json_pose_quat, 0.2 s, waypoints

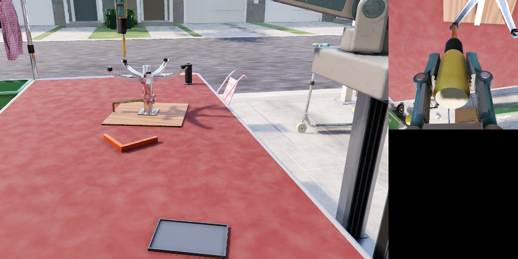R 769 -525 389, -1 -2 -100, 20 98 -2, 34. Base. Camera 782 954 456, -19 -91 -36, -98 20 0
{"arm": {"position": [0.769, -0.525, 0.389], "rotation": [0.002, -0.102, -0.995, 0.009], "gripper": 0.034}, "base": [0.000, 0.000, 0.000]}

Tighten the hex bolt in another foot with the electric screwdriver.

{"arm": {"position": [0.768, -0.525, 0.385], "gripper": 0.020}}
